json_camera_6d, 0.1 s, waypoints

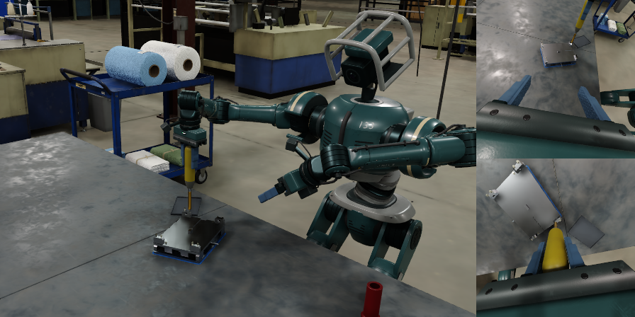R -157 15 1647, -4 94 35, -73 -26 64, 34. L 97 86 1291, -59 39 71, 69 -23 69, 90. Base. Camera 816, 3 -94 -34
{"right": {"position": [-0.157, 0.015, 1.647], "rotation": [-0.687, 0.228, -0.689, -0.725, -0.264, 0.636], "gripper": 0.034}, "left": {"position": [0.097, 0.086, 1.291], "rotation": [-0.432, -0.892, 0.134, 0.685, -0.228, 0.692], "gripper": 0.090}, "base": [0.000, 0.000, 0.000]}

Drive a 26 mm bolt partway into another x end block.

{"right": {"position": [-0.157, 0.015, 1.647], "rotation": [-0.687, 0.217, -0.693, -0.725, -0.263, 0.636], "gripper": 0.000}, "left": {"position": [0.098, 0.086, 1.290], "rotation": [-0.435, -0.891, 0.134, 0.684, -0.230, 0.692], "gripper": 0.090}, "base": [0.000, 0.000, 0.000]}
